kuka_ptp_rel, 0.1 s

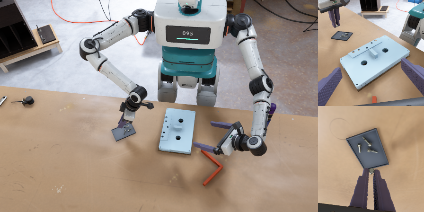R joints 96 39 -116 104 -107 90 -28, 460 -299 85, 8 -45 -89, 99 11 3, 11. L joints 64 22 -46 42 107 -108 80, 506 122 155, -43 -73 -53, -86 51 -1, 128. Torso joints 351. Base. Camera 1151 72 1210, -59 -14 -80, -16 99 -5

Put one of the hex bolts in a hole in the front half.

R: PTP_REL {A1 -0.41, A2 0.47, A3 1.97, A4 -0.90, A5 1.94, A6 -2.12, A7 -1.23}
R: GRIP(0.0)
L: PTP_REL {A1 -0.02, A2 0.03, A3 0.01, A4 0.09, A5 0.01, A6 0.02, A7 0.05}
